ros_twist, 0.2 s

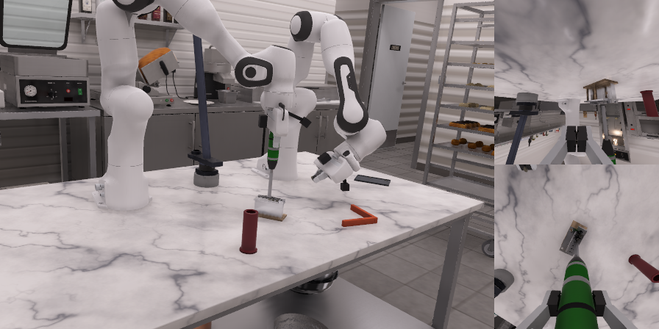R 394 -22 1010, 0 0 -100, 84 -54 0, 35. L 408 176 869, -38 -67 -64, 87 -50 0, 2. Camera 1328 -910 1257, -74 62 -25, 63 77 6

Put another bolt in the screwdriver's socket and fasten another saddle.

right_twist: {linear: {x: -0.004, y: 0.013, z: 0.068}, angular: {x: 0.05, y: -0.04, z: 0.00}}
right_gripper: {position: 0.000}
left_twist: {linear: {x: 0.000, y: 0.000, z: 0.000}, angular: {x: 0.00, y: 0.00, z: 0.00}}
left_gripper: {position: 0.000}
